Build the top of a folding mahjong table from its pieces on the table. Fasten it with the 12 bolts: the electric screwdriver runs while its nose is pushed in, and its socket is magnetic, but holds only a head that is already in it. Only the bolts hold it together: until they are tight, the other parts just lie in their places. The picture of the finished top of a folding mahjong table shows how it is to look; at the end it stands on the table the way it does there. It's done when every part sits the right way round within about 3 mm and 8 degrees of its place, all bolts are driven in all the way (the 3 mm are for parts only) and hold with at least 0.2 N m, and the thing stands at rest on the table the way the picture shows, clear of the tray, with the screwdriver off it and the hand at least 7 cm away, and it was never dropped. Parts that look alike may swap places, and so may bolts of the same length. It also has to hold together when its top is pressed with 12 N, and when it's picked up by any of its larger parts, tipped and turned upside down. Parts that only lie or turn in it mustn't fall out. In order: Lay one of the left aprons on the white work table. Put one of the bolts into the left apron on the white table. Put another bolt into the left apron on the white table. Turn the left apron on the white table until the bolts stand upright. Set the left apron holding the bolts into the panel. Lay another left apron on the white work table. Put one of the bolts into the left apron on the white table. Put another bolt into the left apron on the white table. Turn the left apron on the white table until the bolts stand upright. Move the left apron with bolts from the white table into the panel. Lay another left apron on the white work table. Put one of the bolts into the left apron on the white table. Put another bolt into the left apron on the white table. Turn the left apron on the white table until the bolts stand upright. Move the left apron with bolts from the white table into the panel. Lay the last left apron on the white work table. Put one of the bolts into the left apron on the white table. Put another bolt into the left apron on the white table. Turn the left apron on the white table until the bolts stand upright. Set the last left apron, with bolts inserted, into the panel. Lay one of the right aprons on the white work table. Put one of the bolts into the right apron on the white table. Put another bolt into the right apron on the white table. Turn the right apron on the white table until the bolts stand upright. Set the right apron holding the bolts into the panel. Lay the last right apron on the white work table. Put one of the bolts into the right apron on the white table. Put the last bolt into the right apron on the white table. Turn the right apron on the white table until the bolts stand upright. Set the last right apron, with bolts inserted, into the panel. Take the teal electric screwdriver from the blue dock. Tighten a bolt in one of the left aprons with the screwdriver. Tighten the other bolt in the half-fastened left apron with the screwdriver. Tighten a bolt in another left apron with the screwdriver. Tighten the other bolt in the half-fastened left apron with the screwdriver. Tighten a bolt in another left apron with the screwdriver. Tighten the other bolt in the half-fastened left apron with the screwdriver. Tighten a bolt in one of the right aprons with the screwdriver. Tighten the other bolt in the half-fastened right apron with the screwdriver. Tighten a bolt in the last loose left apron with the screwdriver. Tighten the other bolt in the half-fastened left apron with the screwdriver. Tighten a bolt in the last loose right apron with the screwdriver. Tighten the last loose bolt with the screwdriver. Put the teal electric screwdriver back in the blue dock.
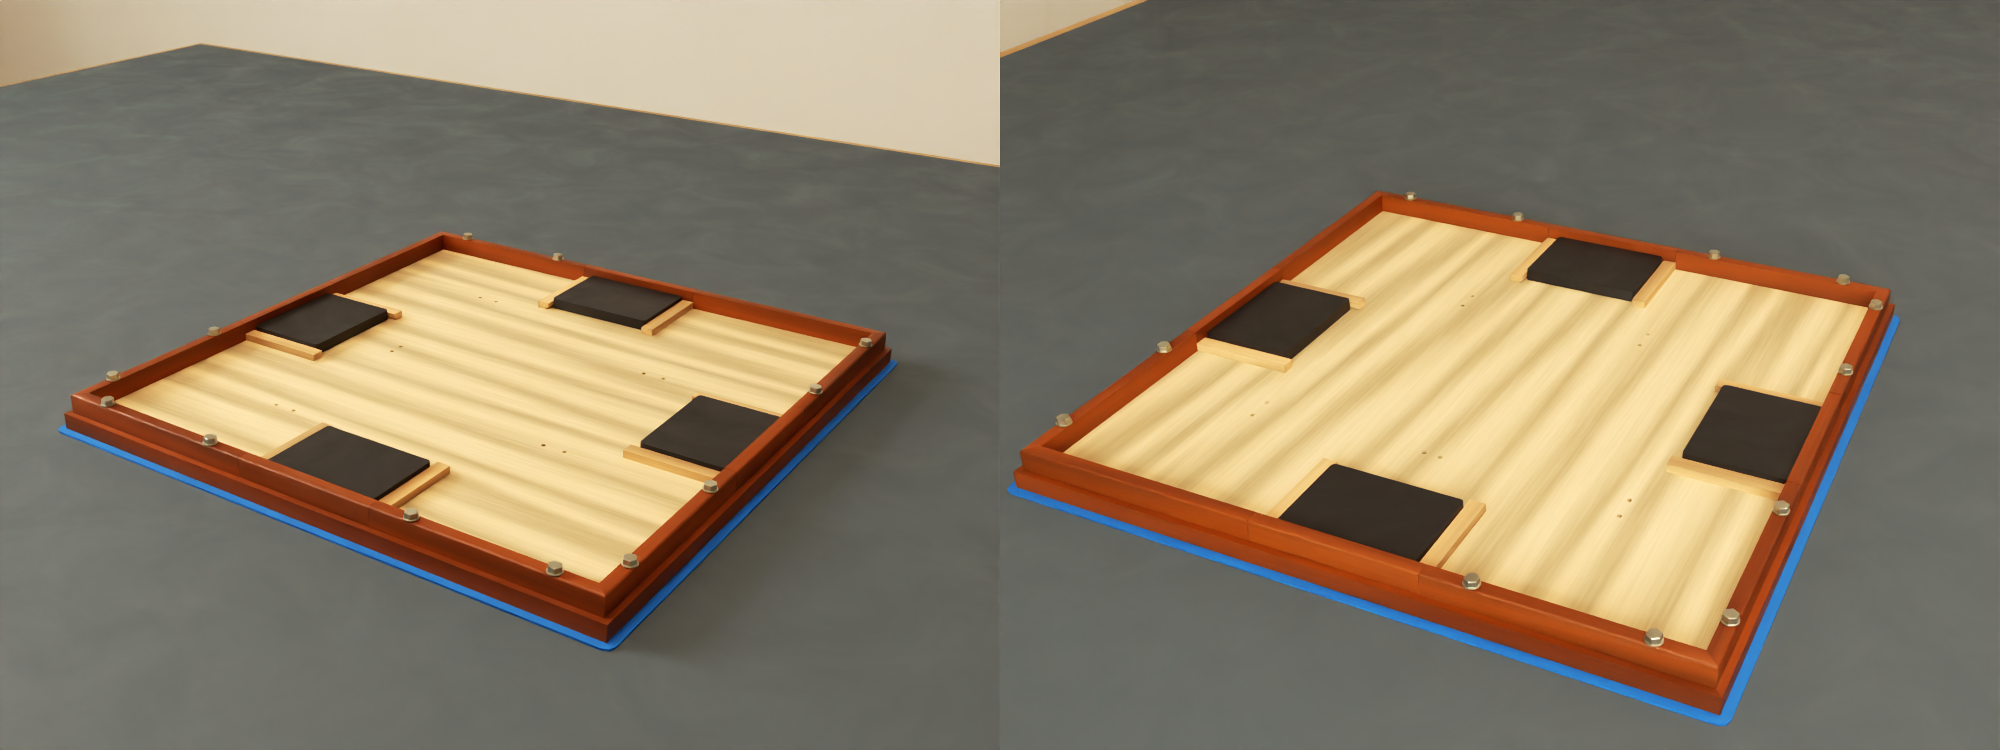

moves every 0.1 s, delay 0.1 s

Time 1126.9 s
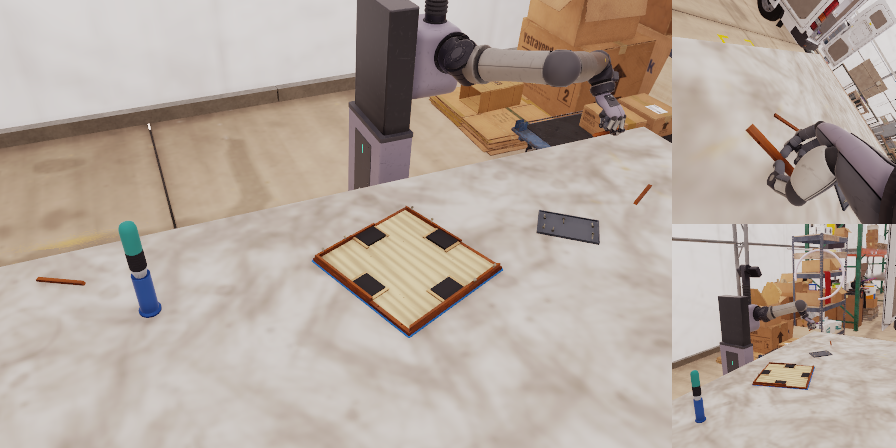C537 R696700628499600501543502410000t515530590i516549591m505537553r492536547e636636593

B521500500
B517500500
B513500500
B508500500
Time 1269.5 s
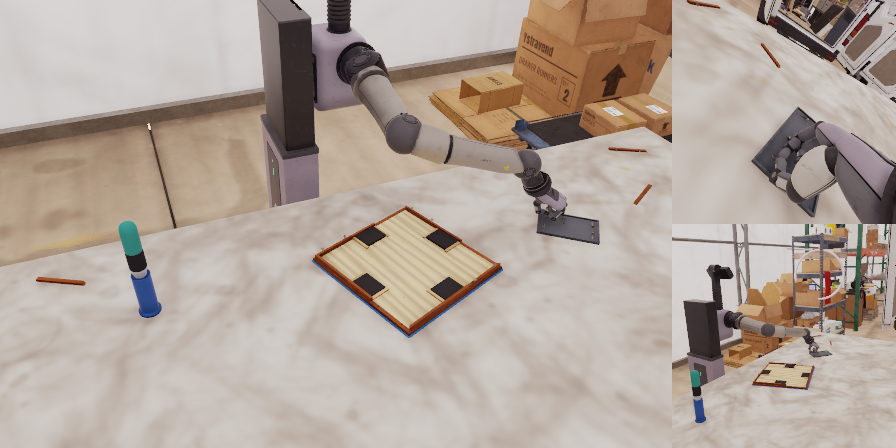C537 R636719557497596527597509476000t515534590i516545591m506538553r492536547e541659552

R509491534497497499500m500499501r500500501
R513493547497496498500t500502499m500499502
R516494556496495498500r500499502
R518496560496494498500m500500502
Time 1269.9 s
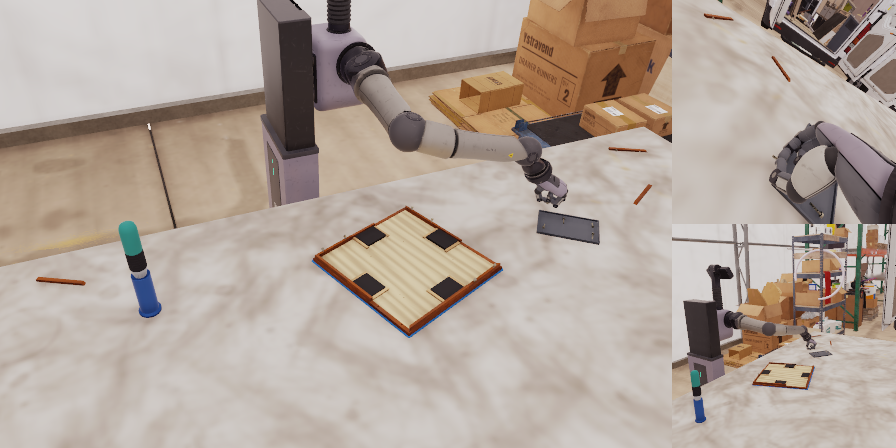C537 R639717568498597524598507479000t515534590i516545591m506537554r492536548e543658552

R518496562495494498500
R518497561495494498500r500500501
R516497560495494497500i500499499m500500501
R514498554496495498500
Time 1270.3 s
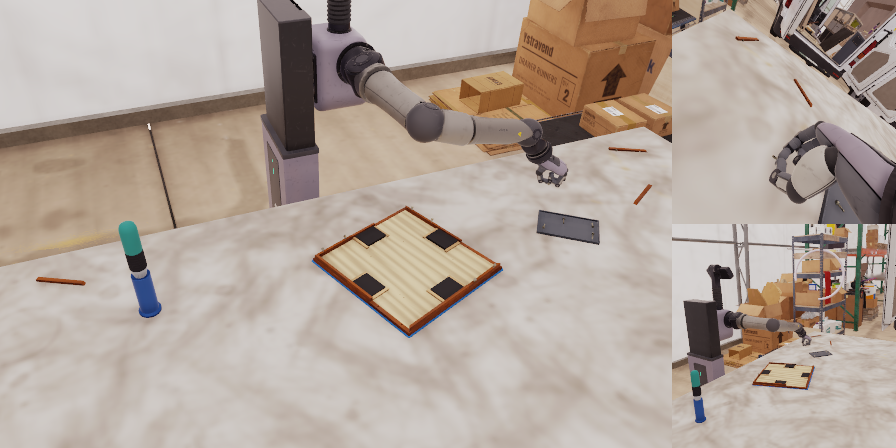C537 R646716591499599517599503486000t514534590i516545591m506537556r492535550e556653558

R512498546497496498500m500500501
R509498533498497498500r500500501
R506499522
R503499512
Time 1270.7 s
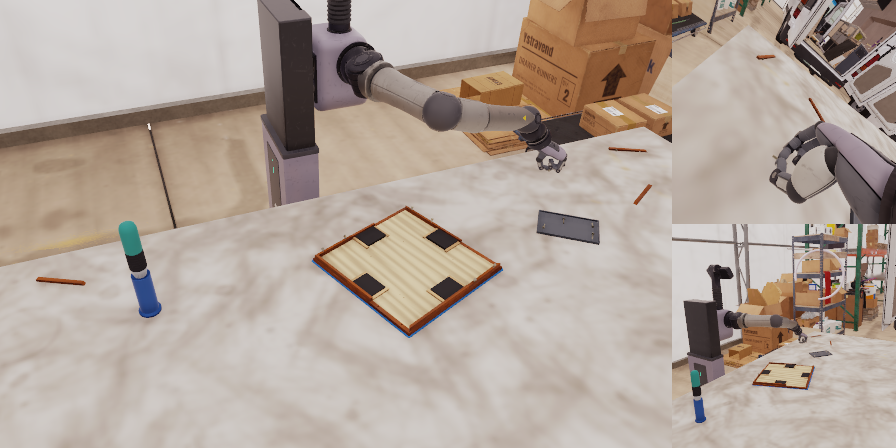C537 R649716603500599514600501490000t514534590i516545591m506537556r492535550e562650562

R501499506
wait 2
Rm500500501
hold
B503500500
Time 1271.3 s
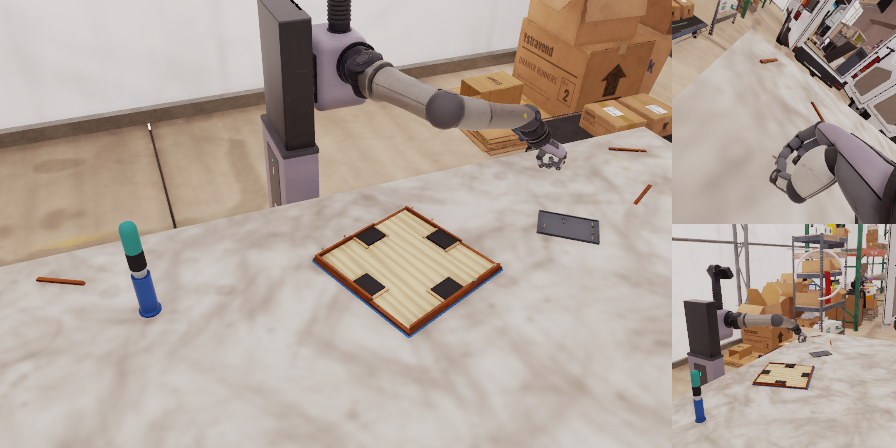C537 R650716605501599514600501491000t514534590i516545591m506537557r492535551e564649564

B510500500
B521500500
B533499501
B543499501
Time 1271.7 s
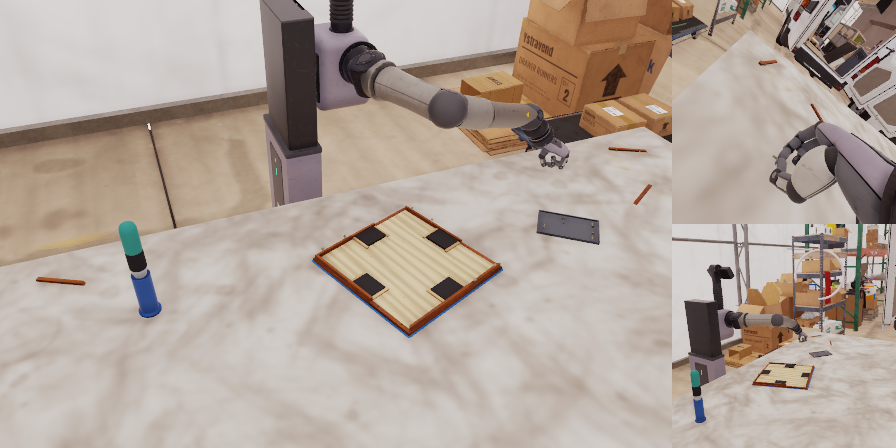C537 R653715606501599514600500491000t514534590i516545591m506537557r492535551e568649565

B552499501
B559499501
R500500501499500500500t501502499 B564499502
R501500501 B567499502
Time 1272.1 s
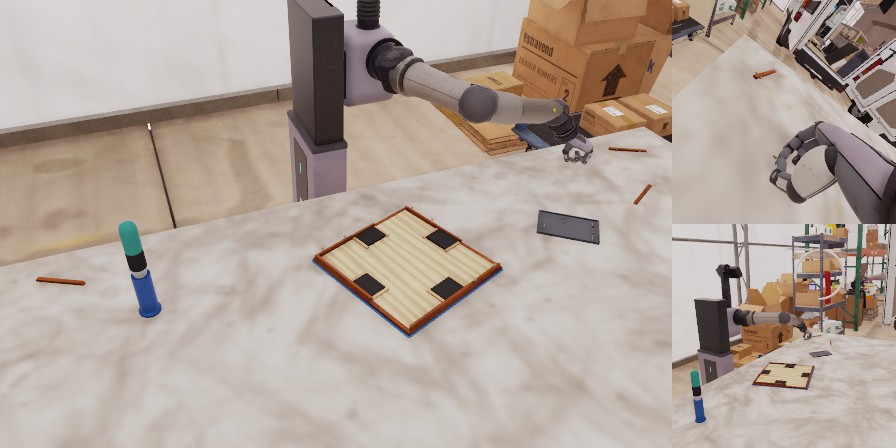C537 R673716614501599514600501491000t514534590i516545591m506537557r492535551e588649572

B569499501
B568499501
B565499501
B561499502
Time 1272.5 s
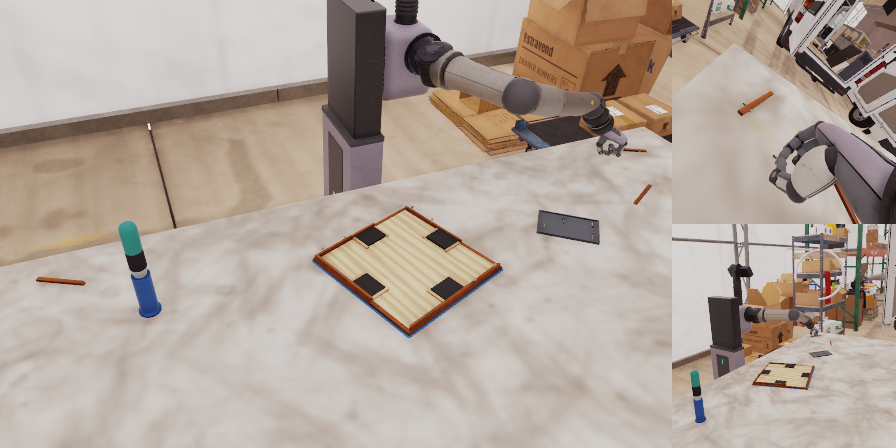C537 R704716626500599513600501491000t515534590i516545591m506537557r492535551e622649585

B555499501
B546499501
B536499501
B526500501
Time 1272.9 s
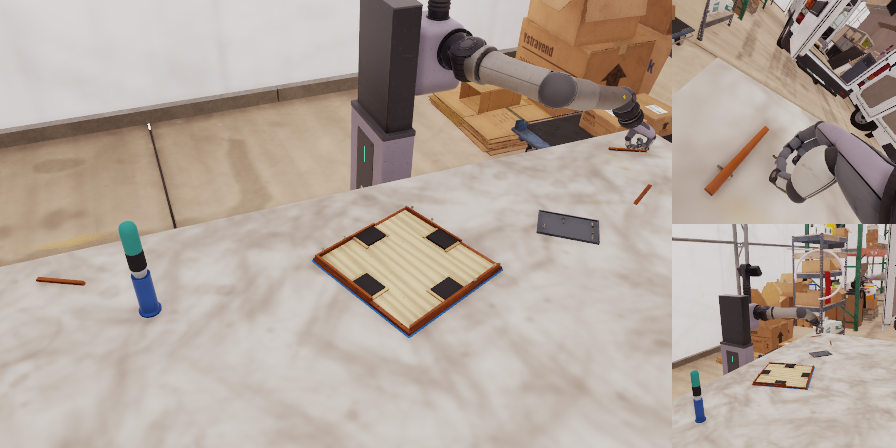C537 R725716635500599513600501492000t515534590i516545591m506537557r492535551e641649592

B515500500
hold
hold
hold
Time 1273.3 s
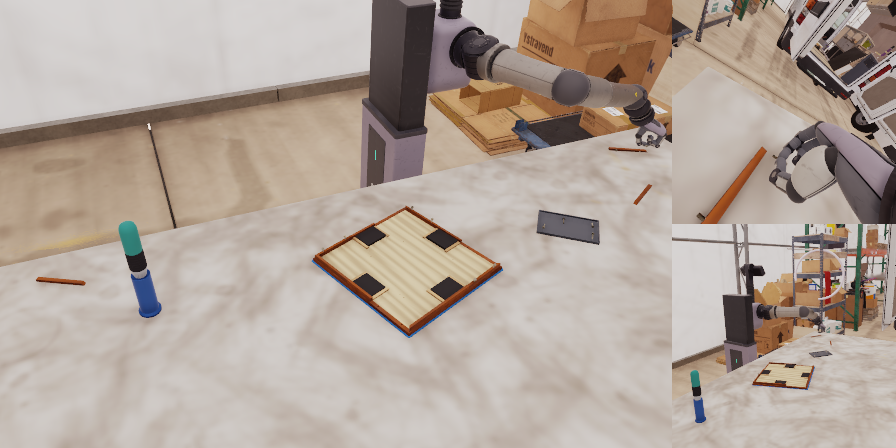C537 R730716637500599513600501492000t515534590i516545591m506537557r492535551e644649594

hold
hold
hold
hold
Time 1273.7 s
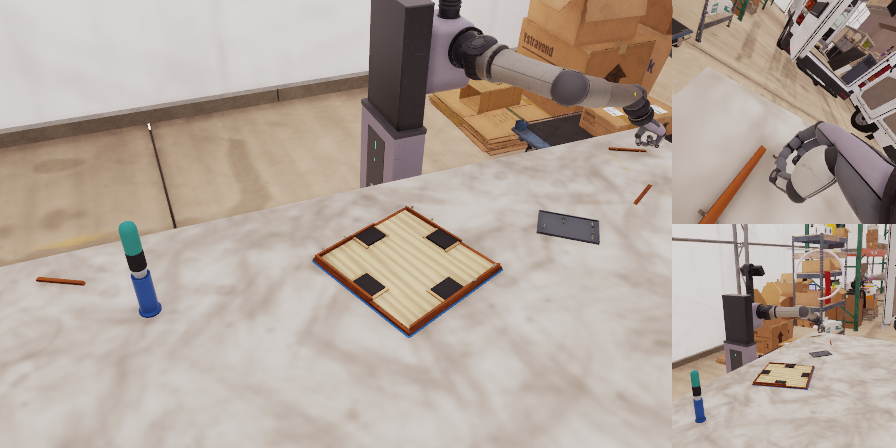C537 R729716636500599514600501492000t515534590i516545591m506537557r492535551e644649594

hold
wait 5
Rt500502499
hold
hold
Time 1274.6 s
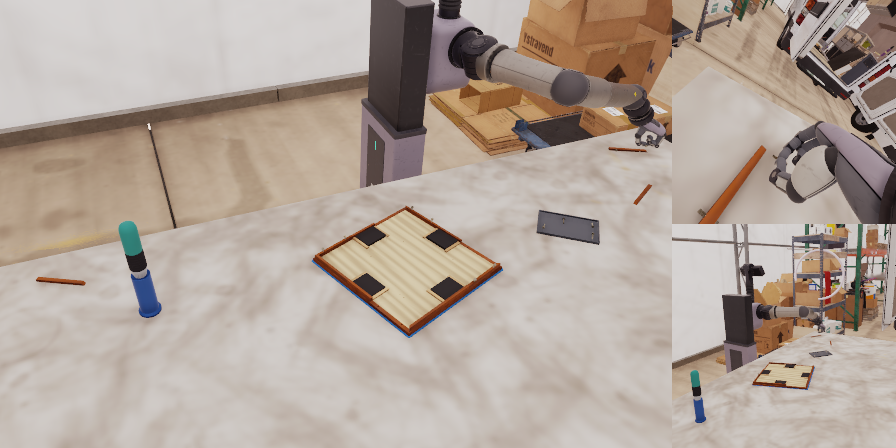C537 R729716636501599514600501492000t515534590i516545591m506537557r492535551e644649594

hold
hold
R499501499i500498500
R498503496500501500500
R497508495
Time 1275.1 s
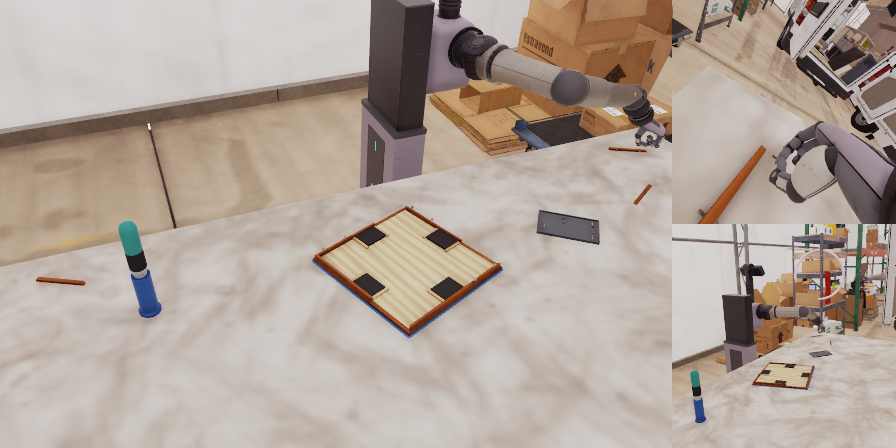C537 R729716636501599514600501492000t515534590i516545591m506537557r492535551e644649594

R497513497
R497514500
R499512502
R499508503
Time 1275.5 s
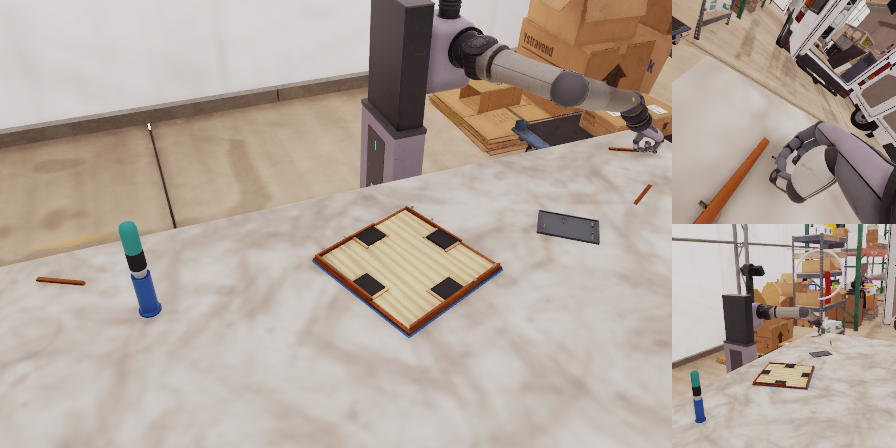C537 R729720635501599514600501491000t515534590i516545592m506537557r492535551e644650594

R499505502
hold
hold
hold
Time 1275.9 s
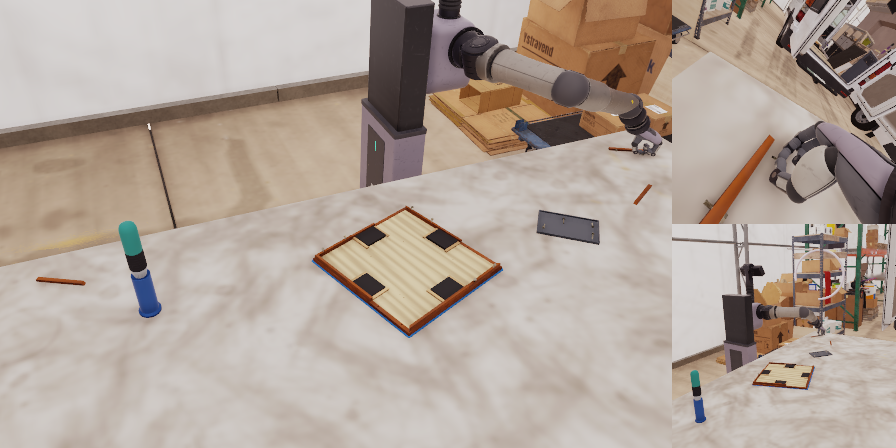C537 R728722635501599514600501491000t515534590i516545592m506537557r492535551e645650594

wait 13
R500500501
hold
R501500502
R501501503500501501500
R502501504
R502501504
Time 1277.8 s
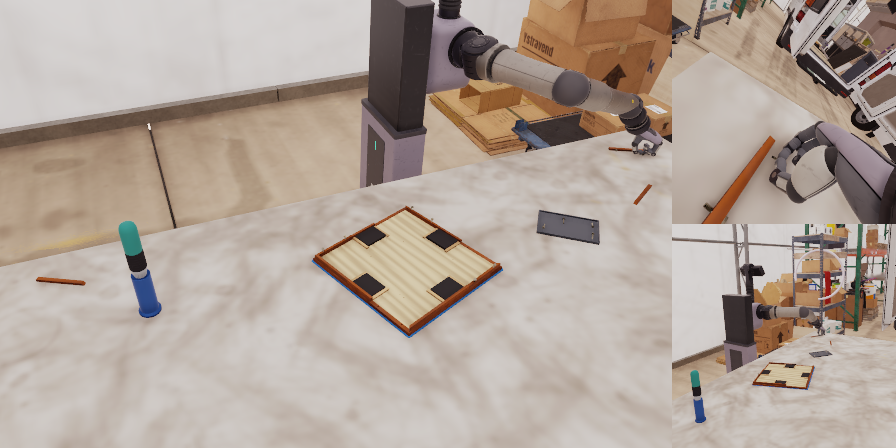C537 R729723636500599514600501490000t515534590i516545592m506537557r492535551e646650595

R502500504
R500500504
R499499504
R499498503
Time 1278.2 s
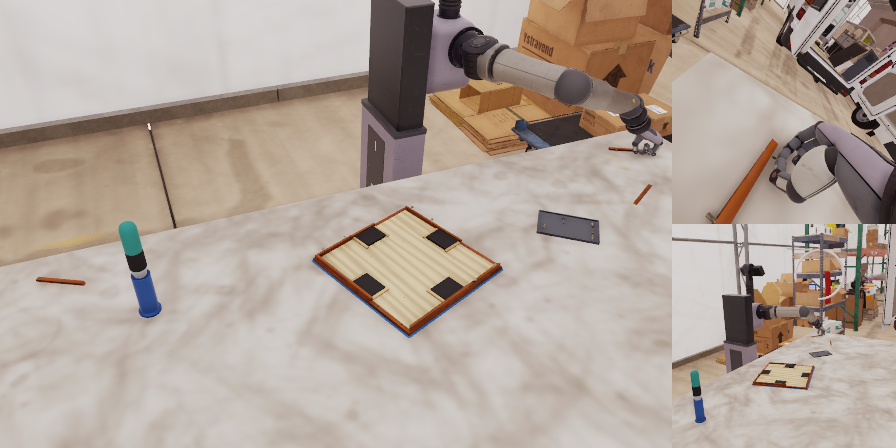C537 R730723637500599514599502490000t515534590i516545592m506537557r492535551e647650596

hold
R499498502
R499498502
R500499502
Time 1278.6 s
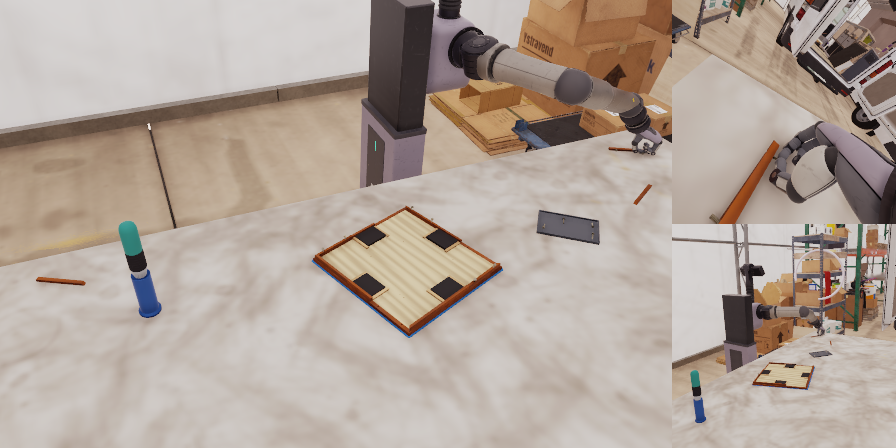C537 R729723638500599514599502490000t515534590i516545592m506537557r492535551e647650596

R500500502
R500501503
R500501503
R500500503
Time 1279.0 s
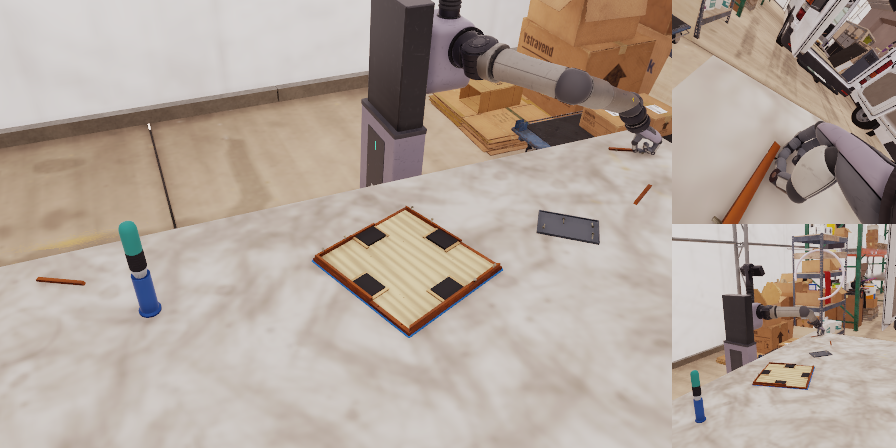C537 R730723638500599514599502490000t515534590i516545592m506537557r492535551e648650597

R500499503
hold
R500499502
hold
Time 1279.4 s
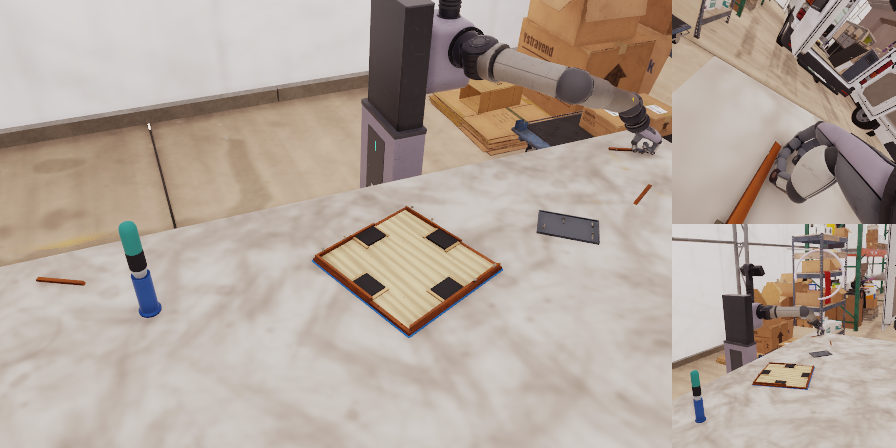C537 R730723639500599514599502490000t515534590i516545592m506537557r492535551e648649597

Ri500498499
hold
hold
hold
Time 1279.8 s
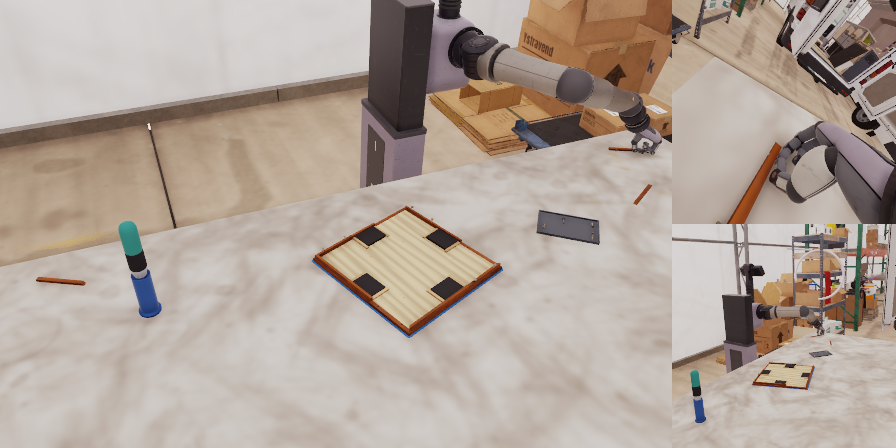C537 R730723639500599514599502490000t515534590i516545592m506537557r492535551e648649597

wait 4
Rt500501499
hold
Rt500501500i500499500
Rt500499500i500501500
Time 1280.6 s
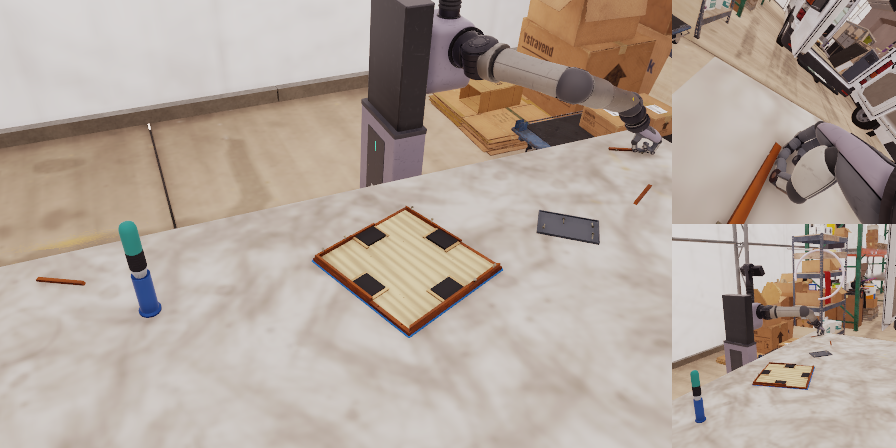C537 R730723639500599514599502490000t514534590i516545592m506537557r492535551e648649597

Rt500498500i500502500
Rt500496500i499504500
Rt500495500i499506500m500500502r500499502
Rt500496500r500499503
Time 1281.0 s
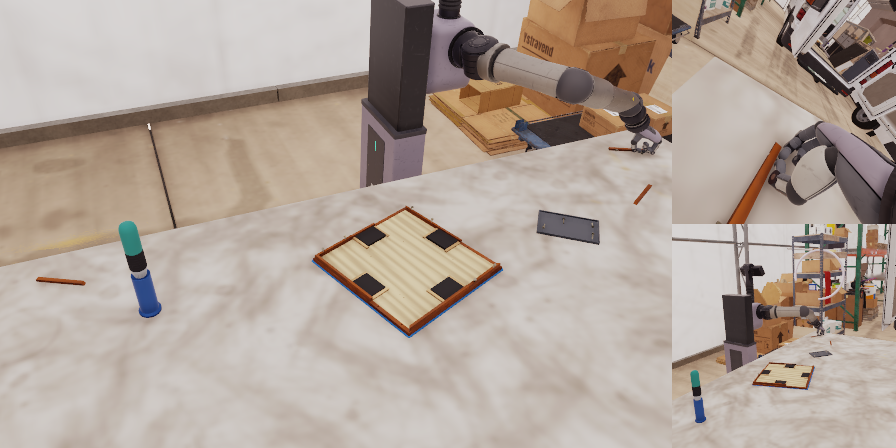C537 R730723639500599514599502490000t514531590i515549592m506537558r492535551e648649597

Rt500497500r500499503
Rm500500502r500500503
R499499499r500500502
R499500497
R498500494m499500502
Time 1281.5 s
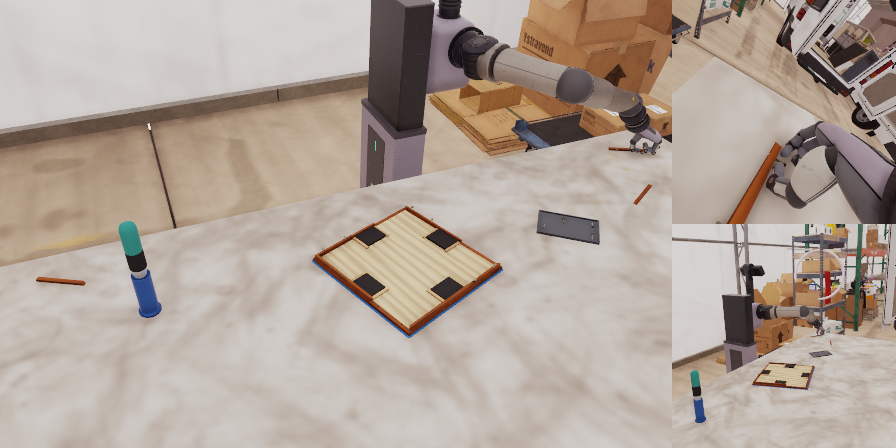C537 R730723639500599514599502490004t514528590i515552592m506537560r492534555e648649597

R498500491
R498499490
R498499490m500500501
R498499493
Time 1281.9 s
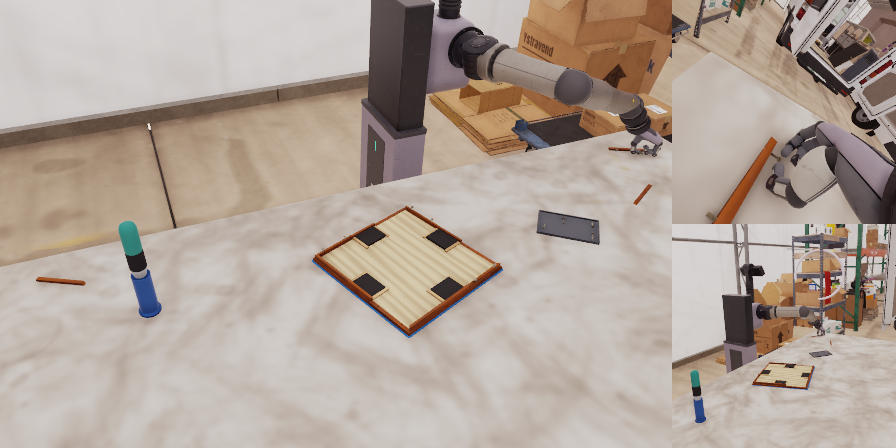C537 R729723636500599514599502490004t514528590i515552592m505537562r492534555e646650596

R498499496
R499499498
hold
hold
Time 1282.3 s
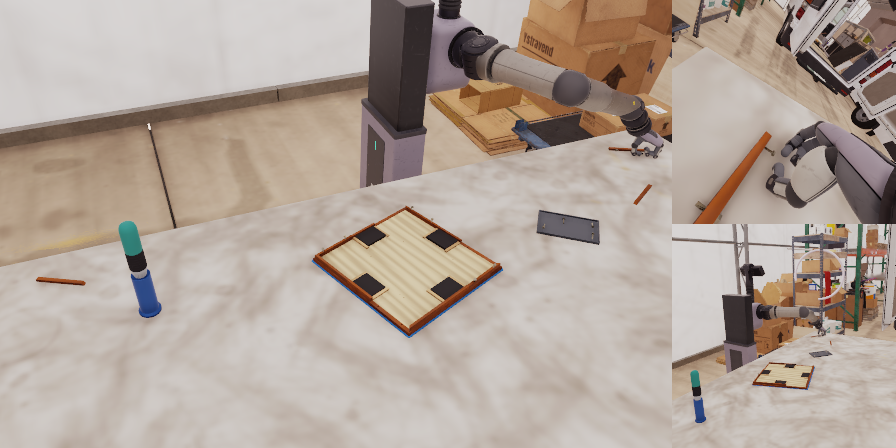C537 R729723634500599514599502490004t514528590i515552592m505537562r492534555e646650595

Rt500502500i500497500
Rt500504500i500495500
Ri501495500
Rt500503501i501495500
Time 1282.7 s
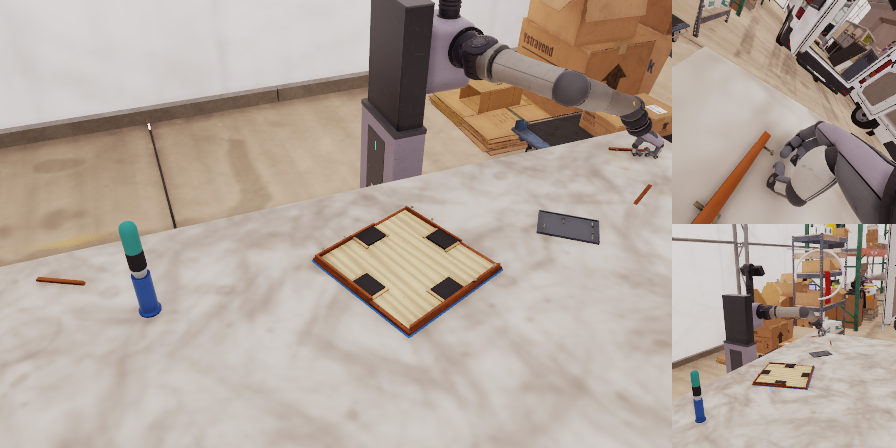C537 R729723634500599514599502490000t514531590i515548592m505537562r492534555e646650595

Rt500503500i501495499
Rt500503500i500495499
Rt500504500
Rt500504500i500498500
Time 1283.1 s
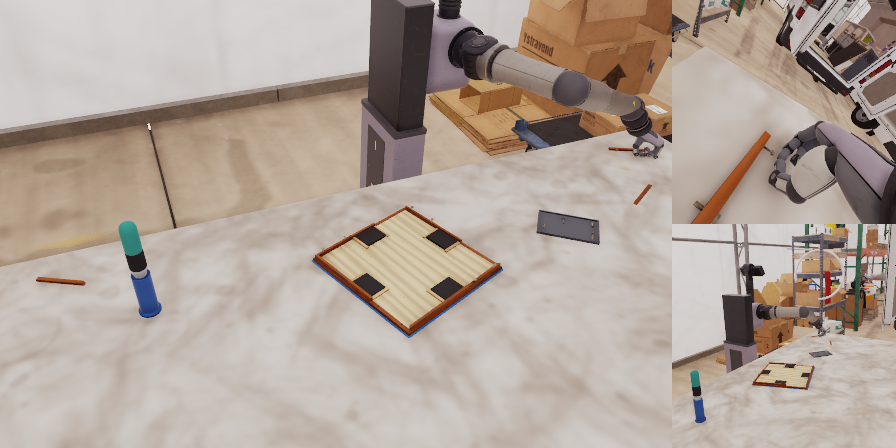C537 R729723634500599514599502490000t514534591i516544592m505537562r492534555e646650595

R499499502t500501499
R499499504t501503498i501496498m500500498r500500498
R500499506i501495497m500500497
R500499507r500500497
R500499507m500500497
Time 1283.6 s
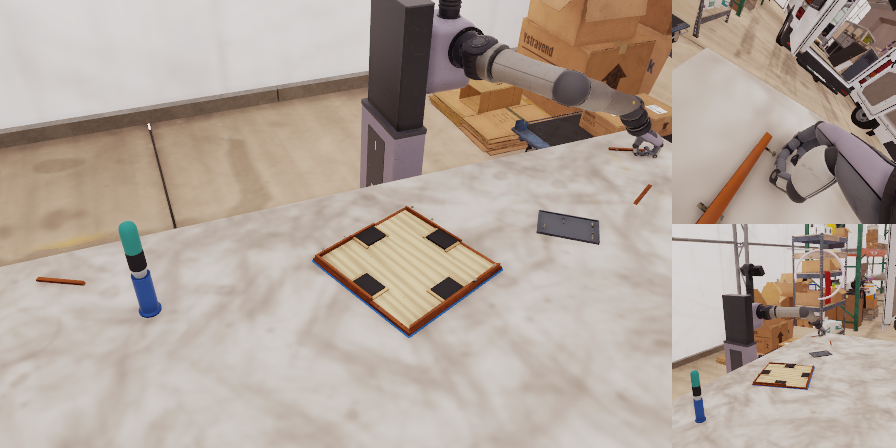C537 R729723635500599514599502490000t514534591i516543592m505537560r492534554e646650595

R500499507r500500498
R500499507m500500497r500500498
R500499506
R500499505m500500498r500501498
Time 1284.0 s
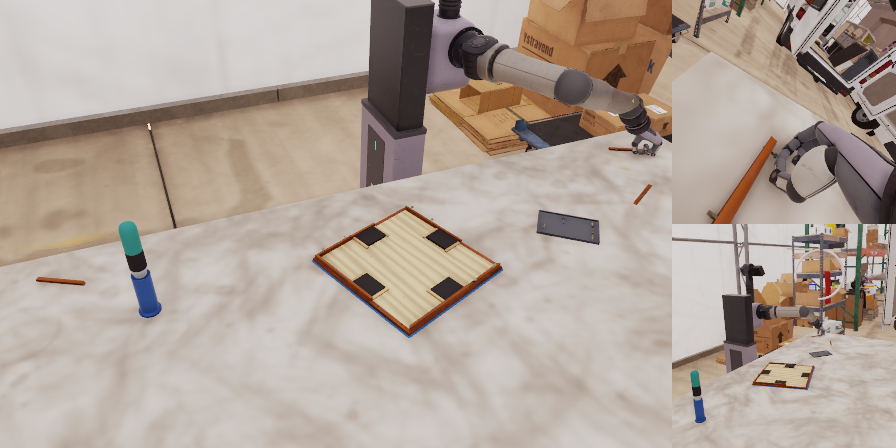C537 R729723637500599514599502490000t514534591i516542591m505537558r492534551e647650596

hold
hold
R499500500
R499499499
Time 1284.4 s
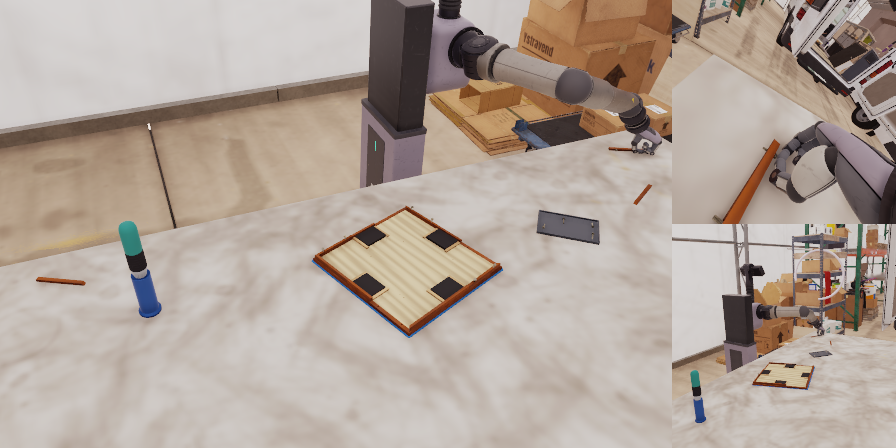C537 R729723638500599514599502490000t514534591i516543591m505537556r492535549e648650597

R499499498
R499499499
hold
hold
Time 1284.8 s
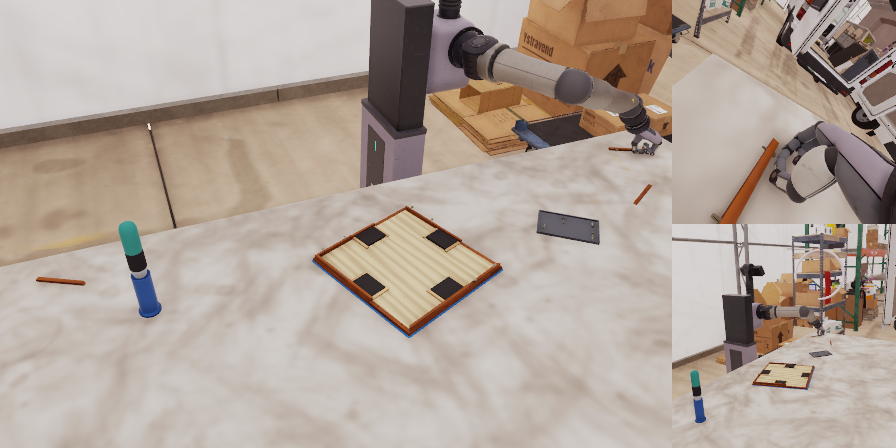C537 R729723638500599514599502490000t514534591i516543591m505537556r492535549e647650596

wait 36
R499497501
R499491501
R499485501499496499500t501502498i501498498
R498482502499488499500t500498499i500503499m500500502r500500502
R497485503498478499500t500492501i499510500m500498503r500499504
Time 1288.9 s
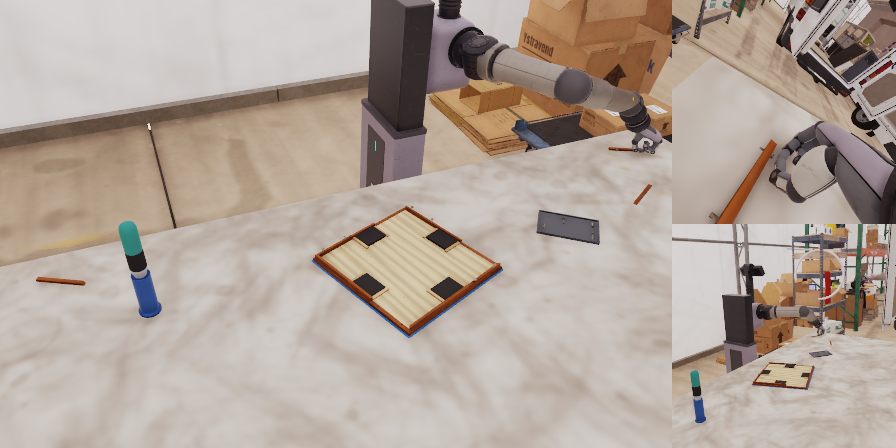C537 R729721638500599513600501491000t515534590i516542591m505537556r492535549e647649596

R496491505498468499500t500490501i499512501m500500506r500499505
R495496505497461499500i498510501r500499504
R495498505497458499500t500495500
R495498505497457499500
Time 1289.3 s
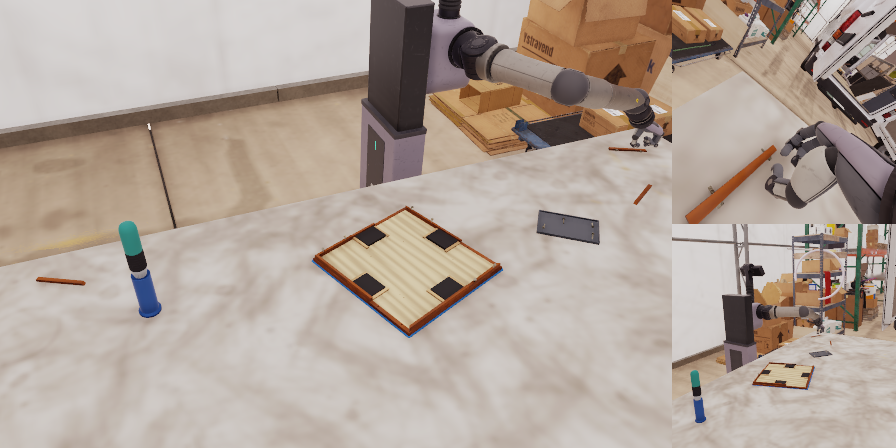C537 R728718639496599510595500530009t515524591i515555592m505536562r492534555e645649594

R495498506497457498500
R494499506498457497500
R494499506498457497500
R494499506499457497500
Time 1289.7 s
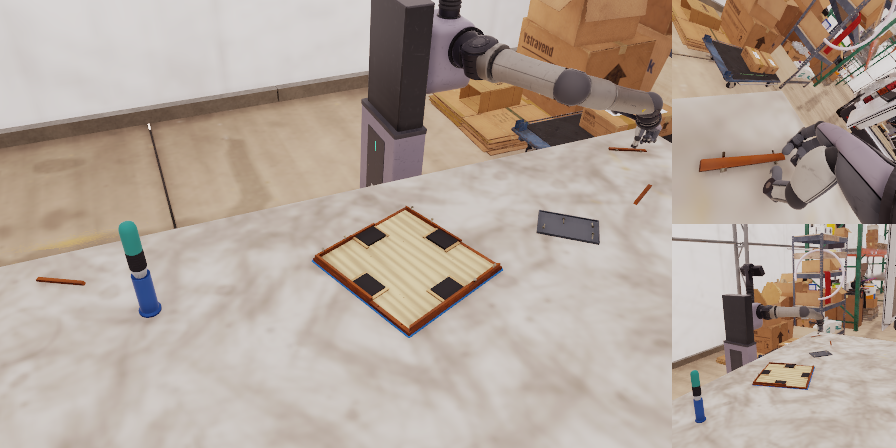C537 R727717640495600505573500568011t515523591i514556592m505537562r492534555e647650596

R494499507499457497500e517508516
R494499506499460497500
R495500505499466497500
R496500504499475498500
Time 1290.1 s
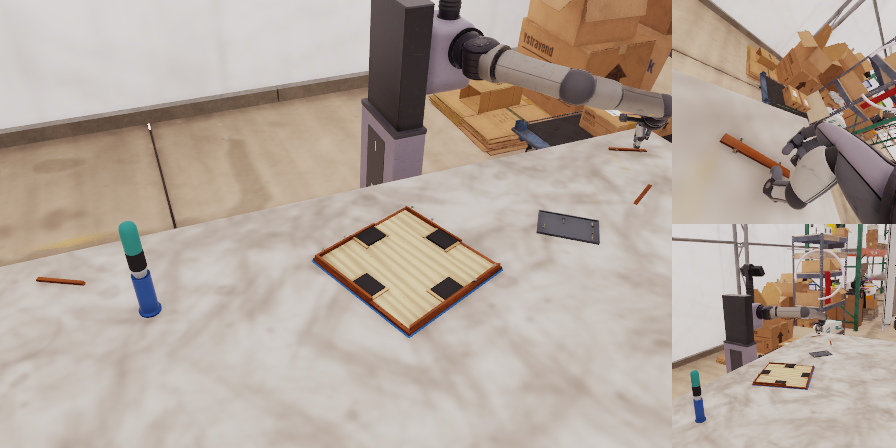C537 R725717642497600502531499595011t515523591i514556592m505537562r492534555e652652601

R497501503499484499500
R498501502500491499500
hold
hold
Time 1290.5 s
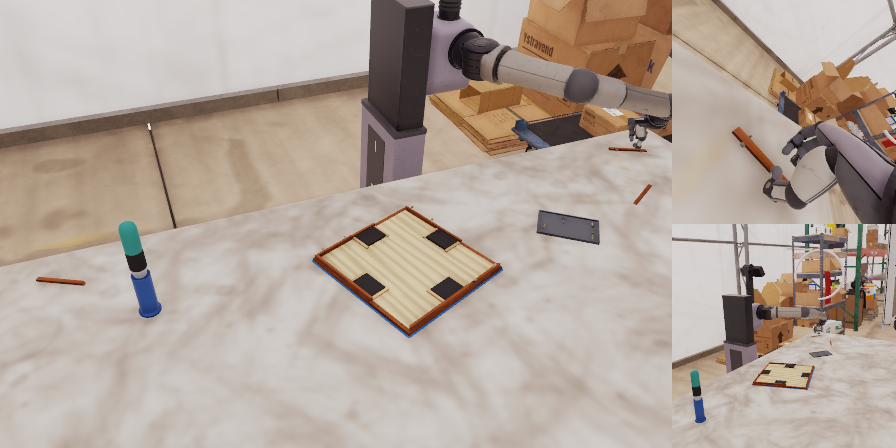C537 R724718643499600501507499600011t515523591i514556592m505537562r492534555e656653605

hold
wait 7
R496503501
R493508501499501500500
R493513501
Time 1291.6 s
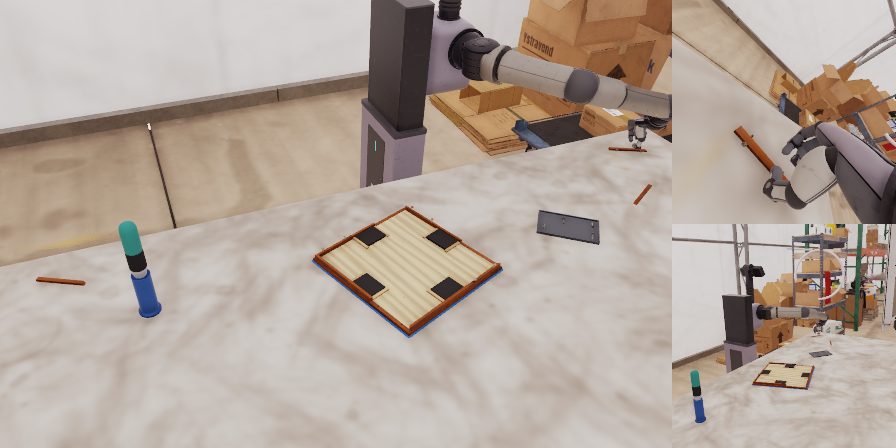C537 R723719643499600501507499600011t515523591i514556592m505537562r492534555e655653605

R495514500
R497511500
R498507500
R499504501
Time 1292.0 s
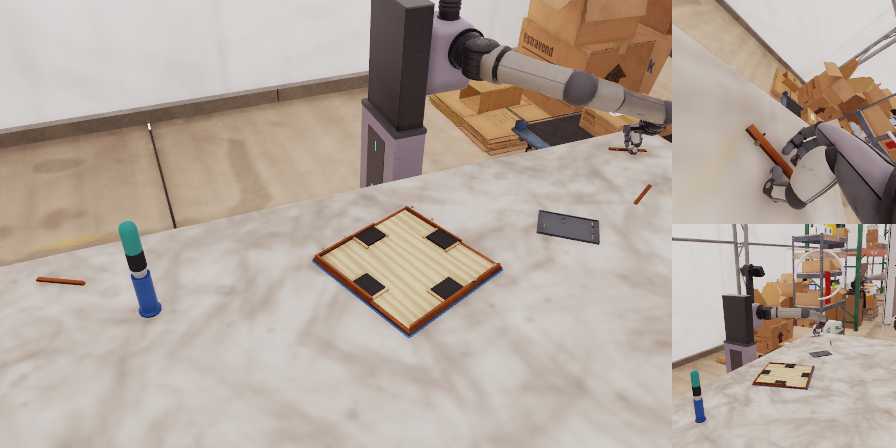C537 R722723643499600501507499600011t515523591i514556592m505537562r492534555e655654604

hold
hold
hold
R499500500
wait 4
R499501500
Rt500501500i500499500
Rt500504499i500497499m500500499r500500499
R500502501t500506498i501494498m500500497r500500497
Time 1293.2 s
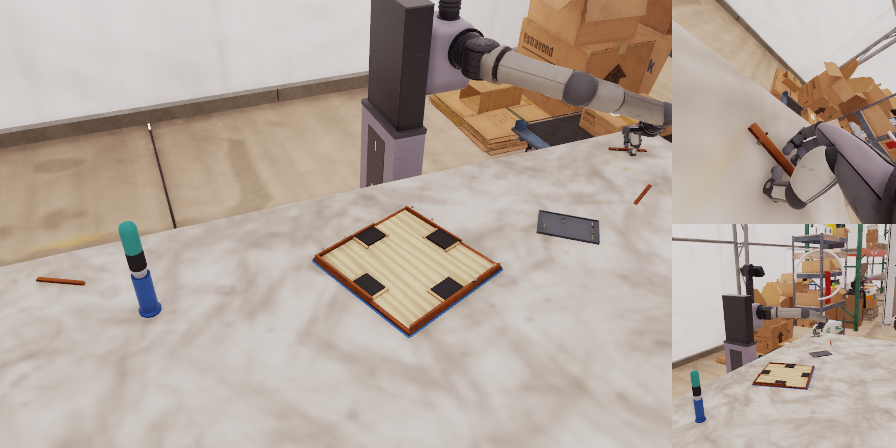C537 R722724643499600501507499600011t515523591i514556591m505537562r492534555e655655604

Rt501506498i501494498
Rm500500497
Rt500503499i500497499m500500497r500500498
R499500500t500503500r500500498
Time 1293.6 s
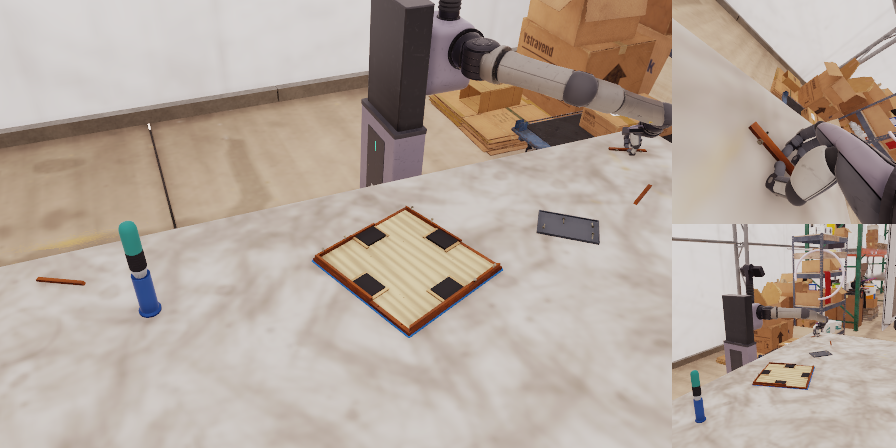C537 R722724643499600501507499600002t515529589i515550589m505537558r492534552e655655605

R499501500i500497500m500500497r500500498
Rt500503500r500500498
R499502500m500500498r500500498
Rt500502500i500498500m500501498r500501498
